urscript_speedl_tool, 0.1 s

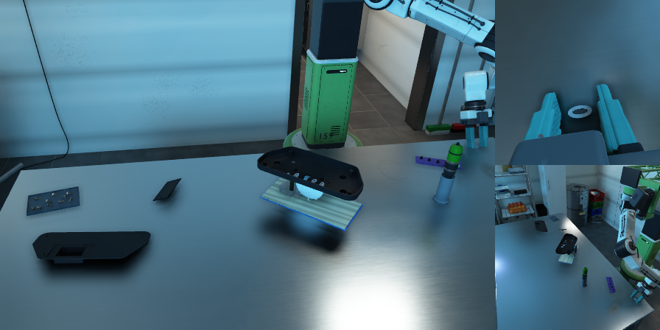R 836 824 1397, 8 87 -49, -99 0 -17, 39. Base. Camera 844, 0 55 84, 100 0 0

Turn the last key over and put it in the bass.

speedl(in_tool([0.000, 0.000, 0.000, 0.00, 0.00, 0.00]), a=5)
rq_move(156)
set_base([0.000, 0.000, 0.00])
